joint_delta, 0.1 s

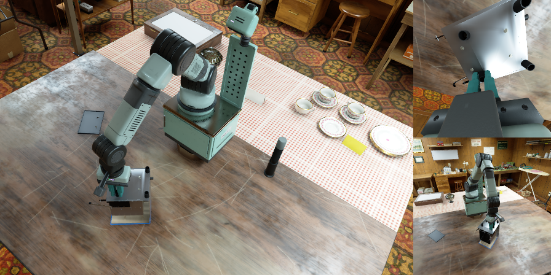R joints -18 38 -17 102 16 43 141, 488 17 206, -1 0 -100, -53 85 0, 14. Camera 862 542 1198, -58 -33 -75, -59 80 10

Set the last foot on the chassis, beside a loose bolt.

R500500500500500500500512
